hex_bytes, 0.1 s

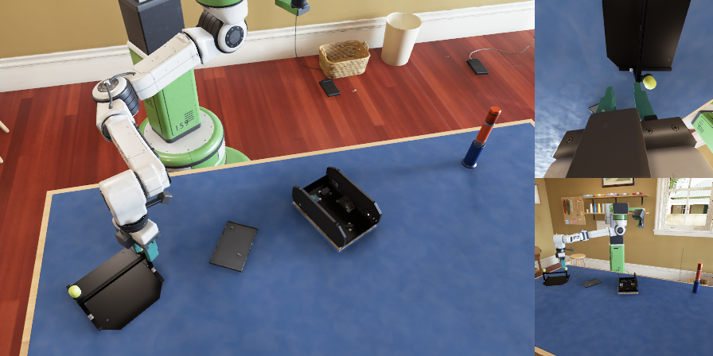R -296 906 558, 1 100 1, -83 0 56, 34. Base. Camera 1819, 0 75 66, 100 0 0

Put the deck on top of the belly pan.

8F588F8168107FF894A27800800800
